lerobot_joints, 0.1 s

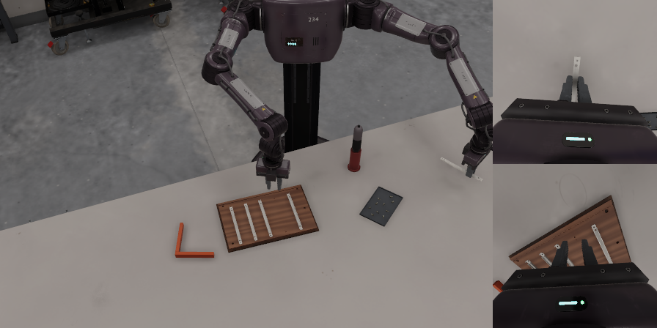R joints 91 16 -109 65 -72 8 148, 579 -107 839, 1 1 -100, 15 99 1, 26. L joints 91 56 -122 46 -66 22 133, 508 586 821, 1 0 -100, 75 -66 0, 9. Torso joints 707. Base. Camera 1787 -42 2324, -66 -9 -75, -5 100 -7
{"right_j1.pos": 90.6, "right_j2.pos": 16.3, "right_j3.pos": -109.3, "right_j4.pos": 64.8, "right_j5.pos": -72.4, "right_j6.pos": 8.4, "right_j7.pos": 148.2, "right_grip.pos": 24, "left_j1.pos": 91.0, "left_j2.pos": 56.5, "left_j3.pos": -122.4, "left_j4.pos": 45.6, "left_j5.pos": -66.0, "left_j6.pos": 21.7, "left_j7.pos": 132.6, "left_grip.pos": 8, "t1.pos": 707.4, "forward.pos": 0.0, "left.pos": 0.0, "turn_left.pos": 0.0}

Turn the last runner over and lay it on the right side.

{"right_j1.pos": 90.6, "right_j2.pos": 16.3, "right_j3.pos": -109.3, "right_j4.pos": 64.8, "right_j5.pos": -72.4, "right_j6.pos": 8.4, "right_j7.pos": 148.2, "right_grip.pos": 24, "left_j1.pos": 92.0, "left_j2.pos": 56.7, "left_j3.pos": -122.4, "left_j4.pos": 46.0, "left_j5.pos": -67.2, "left_j6.pos": 21.4, "left_j7.pos": 132.3, "left_grip.pos": 0, "t1.pos": 707.3, "forward.pos": 0.2, "left.pos": 0.0, "turn_left.pos": 0.0}
